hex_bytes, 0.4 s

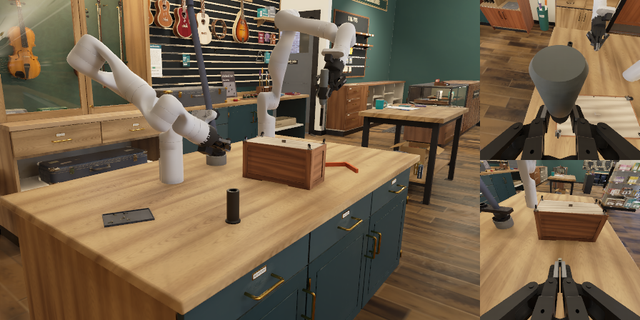R -50 271 1271, 51 46 72, 83 -6 -55, 2. L 325 95 1475, -39 71 -58, -85 -4 52, 30. Camera 464, 0 24 97, 100 -1 0

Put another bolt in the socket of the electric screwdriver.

4B15F559C86845D774FFF55482246B90B71466BFFF
